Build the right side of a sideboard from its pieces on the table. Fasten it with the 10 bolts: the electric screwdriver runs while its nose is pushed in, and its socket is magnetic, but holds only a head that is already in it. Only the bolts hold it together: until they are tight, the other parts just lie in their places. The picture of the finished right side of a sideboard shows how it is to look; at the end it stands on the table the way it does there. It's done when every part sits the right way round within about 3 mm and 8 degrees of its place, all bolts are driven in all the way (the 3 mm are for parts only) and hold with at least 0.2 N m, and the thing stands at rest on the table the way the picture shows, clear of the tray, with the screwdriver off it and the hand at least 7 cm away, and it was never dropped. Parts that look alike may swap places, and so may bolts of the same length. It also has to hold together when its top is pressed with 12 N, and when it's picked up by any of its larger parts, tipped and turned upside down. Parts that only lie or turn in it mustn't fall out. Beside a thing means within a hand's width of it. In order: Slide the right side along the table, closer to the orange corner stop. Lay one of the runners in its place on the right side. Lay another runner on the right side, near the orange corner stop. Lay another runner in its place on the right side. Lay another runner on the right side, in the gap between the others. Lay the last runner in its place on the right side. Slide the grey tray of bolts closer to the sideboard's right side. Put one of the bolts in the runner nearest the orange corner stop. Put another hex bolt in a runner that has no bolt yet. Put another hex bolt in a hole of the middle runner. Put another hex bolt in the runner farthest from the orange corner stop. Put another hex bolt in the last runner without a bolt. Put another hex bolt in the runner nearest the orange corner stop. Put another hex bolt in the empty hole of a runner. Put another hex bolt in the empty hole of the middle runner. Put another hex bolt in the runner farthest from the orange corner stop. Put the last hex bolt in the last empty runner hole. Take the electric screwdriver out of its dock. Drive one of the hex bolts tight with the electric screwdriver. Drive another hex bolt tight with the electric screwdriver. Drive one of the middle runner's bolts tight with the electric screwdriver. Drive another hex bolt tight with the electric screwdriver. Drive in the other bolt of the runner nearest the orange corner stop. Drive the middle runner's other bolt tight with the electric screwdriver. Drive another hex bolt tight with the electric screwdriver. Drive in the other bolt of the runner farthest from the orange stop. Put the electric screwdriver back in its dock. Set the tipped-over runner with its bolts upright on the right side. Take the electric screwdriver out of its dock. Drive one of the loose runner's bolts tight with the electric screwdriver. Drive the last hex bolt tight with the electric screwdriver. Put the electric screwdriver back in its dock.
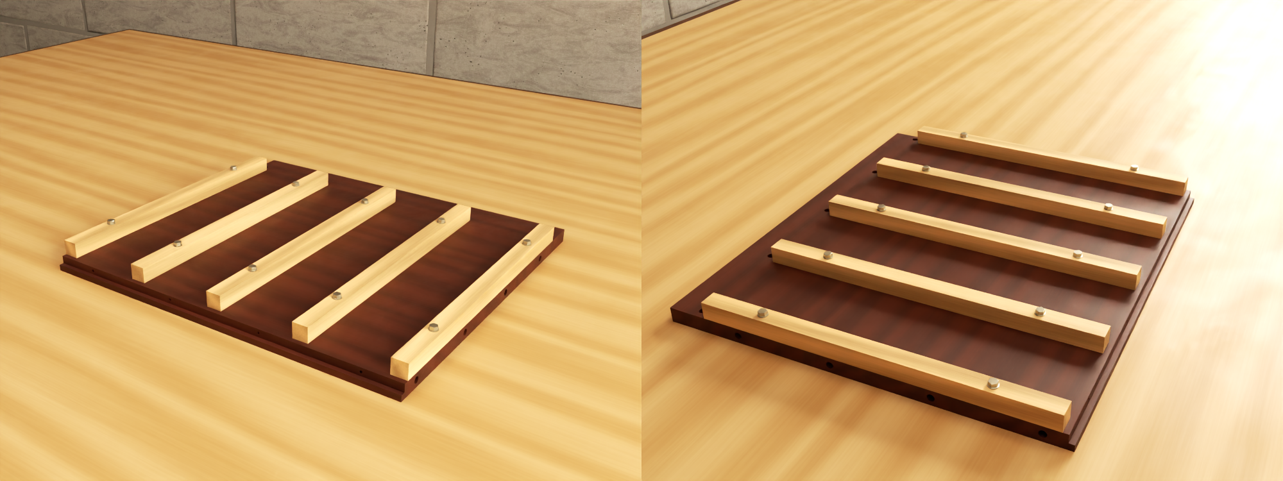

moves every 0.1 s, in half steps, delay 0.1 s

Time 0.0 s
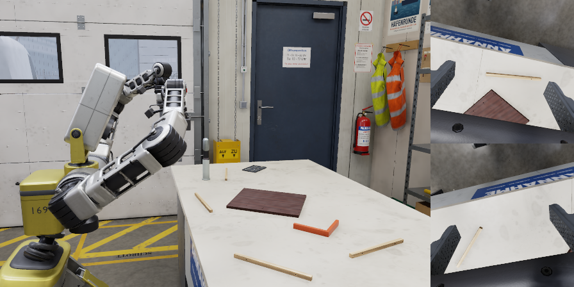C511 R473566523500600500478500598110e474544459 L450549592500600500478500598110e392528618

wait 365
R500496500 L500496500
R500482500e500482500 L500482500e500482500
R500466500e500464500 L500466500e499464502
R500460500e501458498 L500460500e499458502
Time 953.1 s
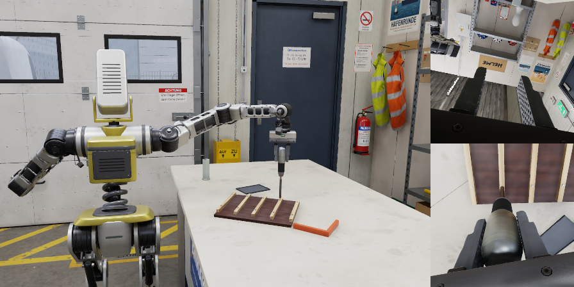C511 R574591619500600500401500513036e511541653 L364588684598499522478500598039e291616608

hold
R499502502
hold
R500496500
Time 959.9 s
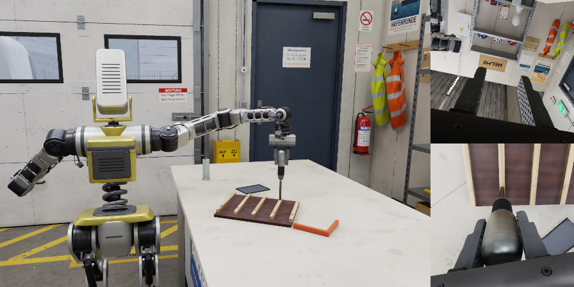C511 R574594619500600500401500512036e512547655 L363588684598499522478500598039e291615608

hold
R500512500
hold
hold
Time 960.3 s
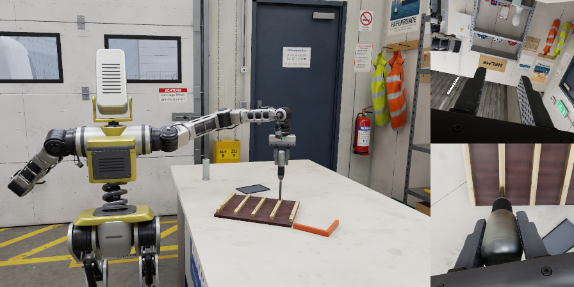C511 R574594619500600500401500512036e512547655 L363588684598499522478500598039e291615608

R501512498
hold
hold
hold
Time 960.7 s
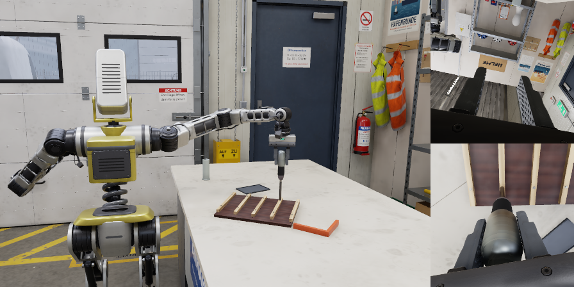C511 R574594619500600500401500512036e512547655 L363588684598499522478500598039e291615608

hold
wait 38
R500508500
R500502500502498501500
R500500500502494501500
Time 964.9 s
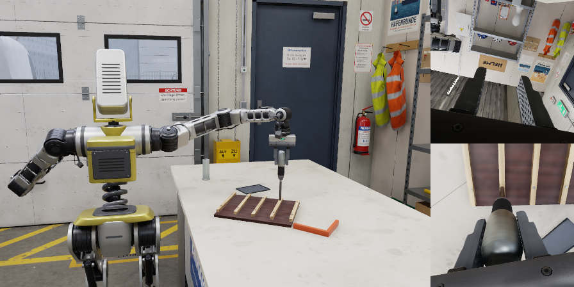C511 R574594619500600500401500512036e512547655 L363588684598499522478500598039e291615608

R500496500502492501500
R500476500
R498454499
R493452505500498500500
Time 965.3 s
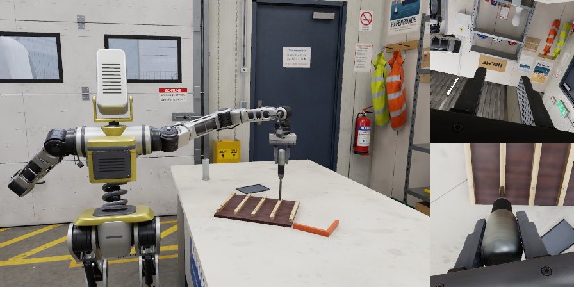C511 R574592619500600500400500508036e512547654 L364588684598499522478500598039e291615608

R490466512502494501500
R482464522503490503500e484476510
R475450531504486501500e473454511
R466436539506484502500e460432508
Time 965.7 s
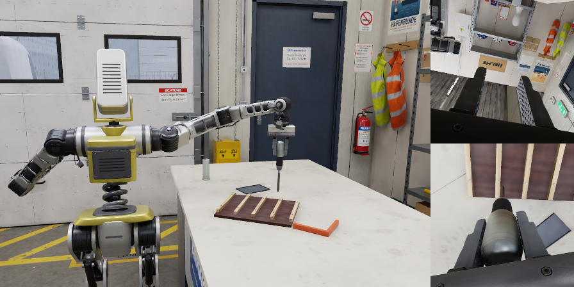C511 R572583622499600502400498504036e511543655 L364588684598499522478500598039e291615608

R462428544505482504500e452422502
R461426545505480504500e450422498
R458428548506478502500e448430494
R458426548506478502500e452440492
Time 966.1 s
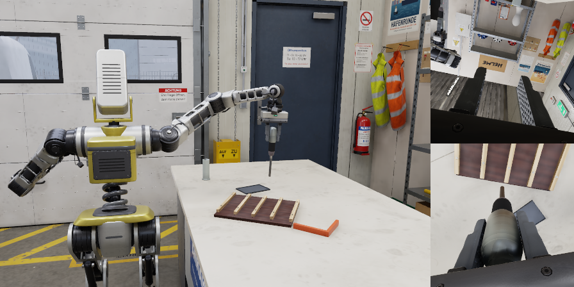C511 R564568631496600505401496490036e501527656 L364588684598499522478500598039e291615608

R457426550506478502500
R457430550506476505500e459456490
R456432552505474504500
R453434552506474502500
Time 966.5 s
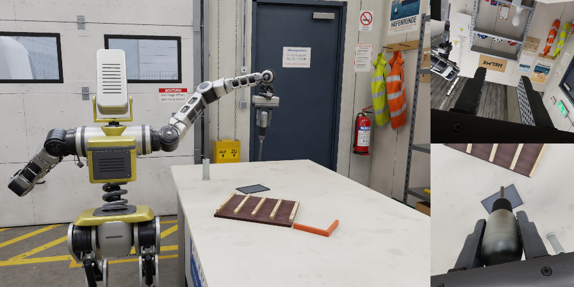C511 R554552642492599509404495472036e491516654 L364588685598499522478500598039e291615608

R452438553506474502500e464476497
R450442555506472502500e462470487
R448444558504470501500e458464476
R445452561504468501500e459462472
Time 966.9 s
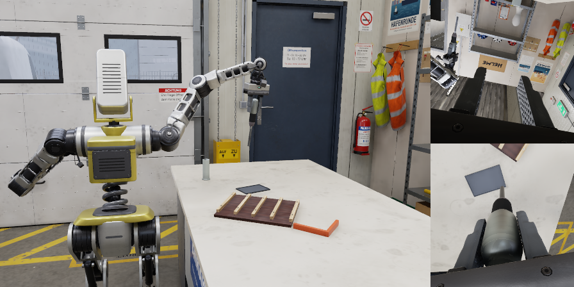C511 R545540653489599510411495455036e482509653 L364588685598499522478500598039e291615608

R445458561506466499500e464468471
R447468562506466499500e468476479
R446476564503466500500e470484489
R443488564501466498500
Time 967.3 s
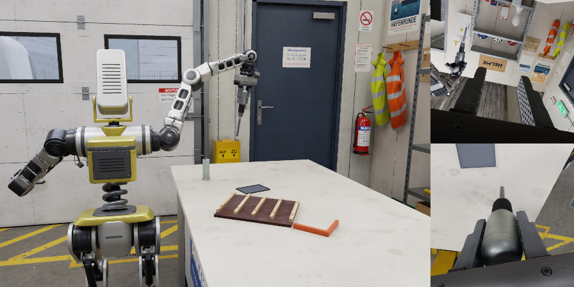C511 R532529668486599510427497431036e474503648 L364588684598499522478500598039e291615608

R444498563504466498500
R446510564504466498500
R447518562501464496500e461506520
R445526561501464496500
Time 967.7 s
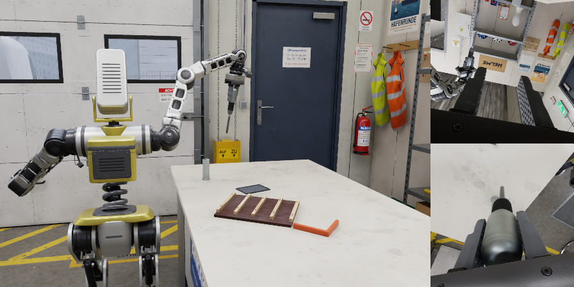C511 R519529683486599508448500415036e466502652 L364588684598499522478500598039e291615608

R446532560501466496500
R448540558501466496500
R448546558501466493500
R449548556501468493500e457514522
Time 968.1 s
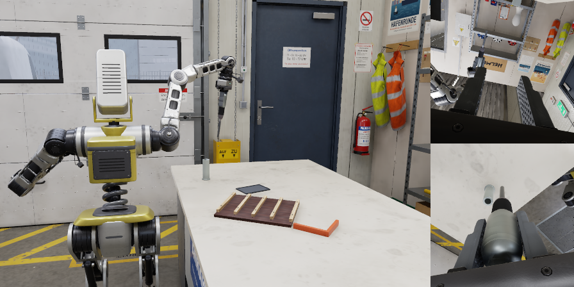C511 R507537696488599505473501404036e456504657 L364588684598499522478500598039e291615608

R452552556498468493500
R453556555499468492500
R454558553499470492500
R458558548499472492500e469522519
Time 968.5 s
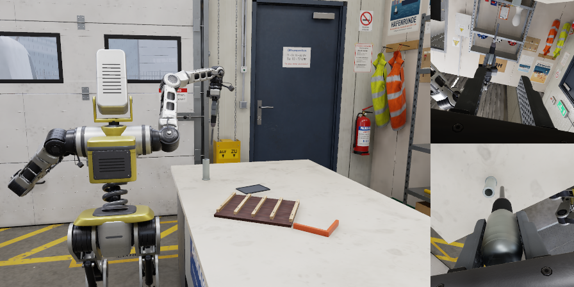C511 R496549709493600502498501400036e446509663 L364588685598499522478500598039e291615608

R463560545499474494500
R470562537499478494500
R479564526499486494500
R486568514500492497500
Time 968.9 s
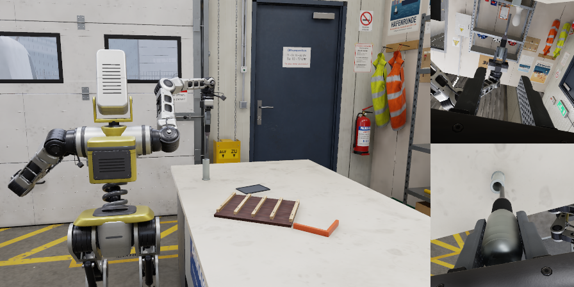C511 R488563719498600500518500402036e439514667 L364588684598499522478500598039e291616608

R495570503
R500570500e491514511
R501570498
R501566498
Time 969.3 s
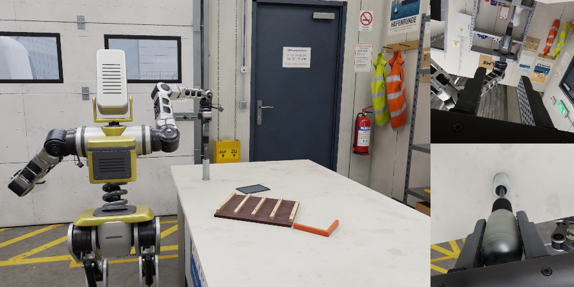C511 R487579721500600500522500402036e436519671 L364588685598499522478500598039e291615608

R500560500
R500548500
R500534500
R498522499
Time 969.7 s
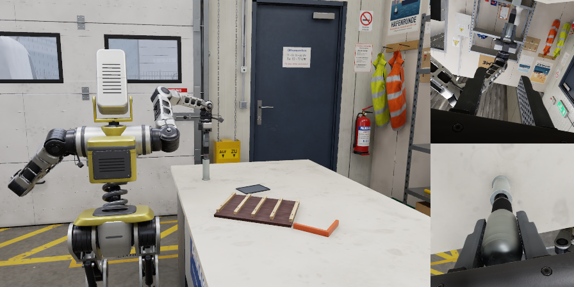C511 R487593721500600499522500402036e435524674 L364588685598499522478500598039e291615608

R498514499
R500506500
R500502500
hold
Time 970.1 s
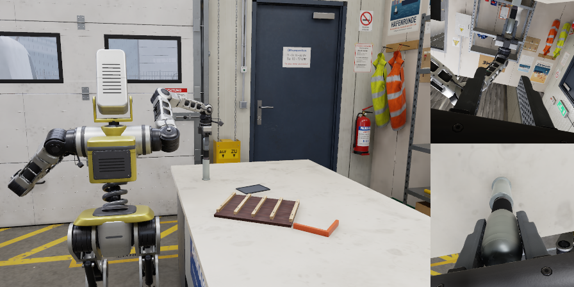C511 R487597721500600500522500402036e434525675 L364588684598499522478500598039e291615608

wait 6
R498500499
hold
R498502499e504496498
hold
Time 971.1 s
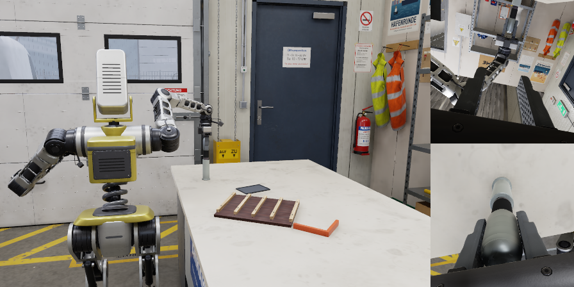C511 R486597721500600500521500402036e434525675 L364588684598499522478500598039e291615608

R500500497
R500500497
R500500497499500502527
R500502497
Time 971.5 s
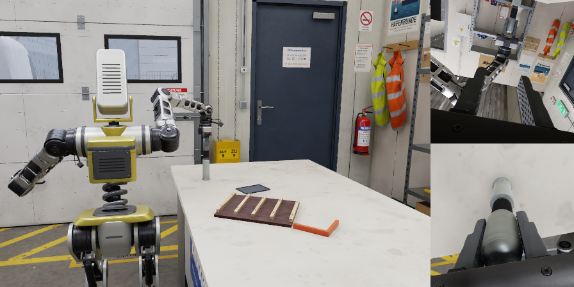C511 R486598721500600500522500402036e435525675 L364588684598499522478500598039e291616608

hold
hold
hold
R500494500
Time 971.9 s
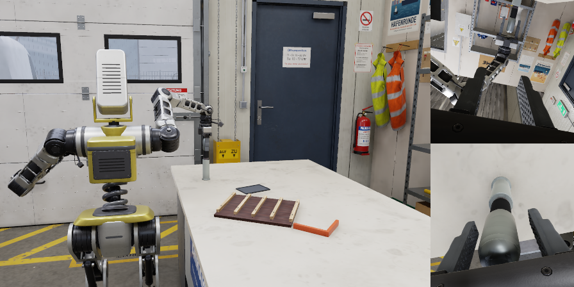C511 R486598721499600500522500402063e435525675 L364588684598499522478500598039e291616608

R500486500
R500474500
R502462501501500498503
R500448503
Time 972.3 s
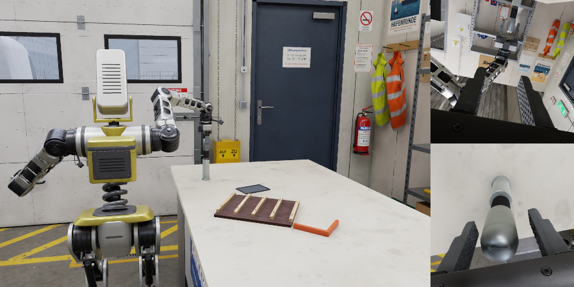C511 R486594721499600500522500402063e435524674 L364588684598499522478500598039e291616608

R500436503
R500430500
R500428500500500500504e513476484
R500432500
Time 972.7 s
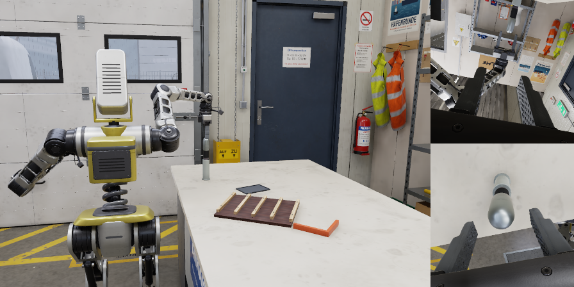C511 R486579721500600500522500402070e435520671 L364588684598499522478500598039e291616608

R500440500
R500452500
R500466500
R500482500
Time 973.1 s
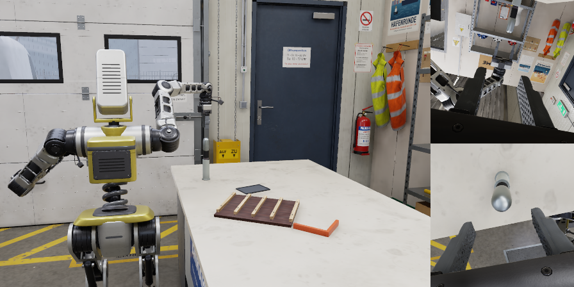C511 R487567721500600500522500402070e437516669 L364588684598499522478500598039e291616608

hold
R500500500
hold
hold
